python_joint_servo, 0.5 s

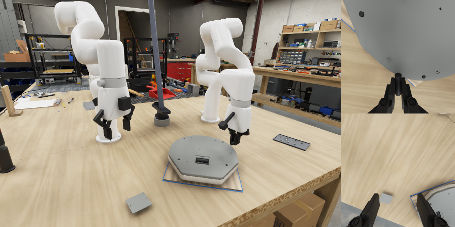R joints 19 -26 -18 147 -9 58 158, 391 -330 191, 0 0 -100, -50 87 0, 72. L joints 77 13 -53 132 16 41 -67, 466 143 91, 0 0 -100, -99 -16 0, 12. Camera 979 -419 456, -84 41 -34, 43 90 2
right.servo_j([0.338, -0.455, -0.318, 2.566, -0.162, 1.019, 2.757])
right.gripper.move(0.072)
left.servo_j([1.344, 0.226, -0.919, 2.303, 0.275, 0.716, -1.177])
left.gripper.move(0.012)

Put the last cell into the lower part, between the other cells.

left.servo_j([1.308, 0.367, -0.763, 2.104, 0.349, 0.793, -1.444])
left.gripper.move(0.000)
